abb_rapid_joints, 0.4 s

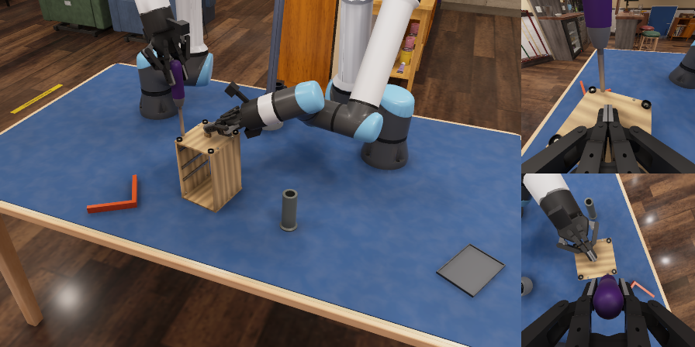R joints 18 -8 99 105 74 -50, 459 -76 374, 13 33 -93, 94 -34 1, 31. L joints 11 9 136 183 32 132, 435 3 225, 16 -90 -41, -99 -17 0, 0. Camera 1363 506 845, -75 -30 -59, -37 93 0
T_ROB_R: MoveAbsJ [18.4,-7.8,99.3,105.1,74.0,-49.7], vmax, fine, tool0;
T_ROB_R: g_MoveTo 31.0;
T_ROB_L: MoveAbsJ [10.9,8.7,136.3,183.0,31.9,132.3], vmax, fine, tool0;
T_ROB_L: g_MoveTo 0.0;

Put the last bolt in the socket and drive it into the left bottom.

T_ROB_R: MoveAbsJ [18.4,-7.6,99.9,105.7,73.9,-49.7], vmax, fine, tool0;
T_ROB_R: g_MoveTo 21.6;
T_ROB_L: MoveAbsJ [11.1,9.0,136.3,182.6,32.6,132.1], vmax, fine, tool0;
